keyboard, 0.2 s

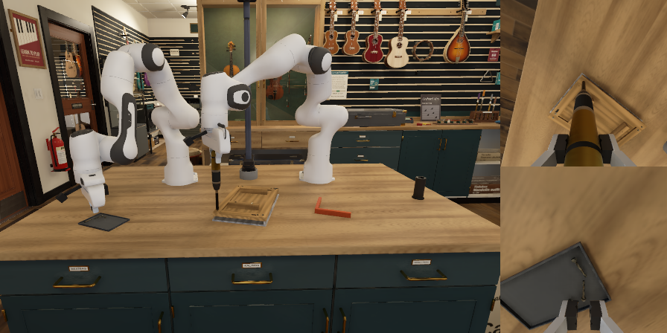R -577 417 967, 0 100 0, -65 0 76, 12. L -122 229 961, -1 100 0, -43 -1 90, 31. Camera 463, 0 26 97, 100 1 0

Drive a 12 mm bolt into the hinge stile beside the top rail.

L> f4 x31
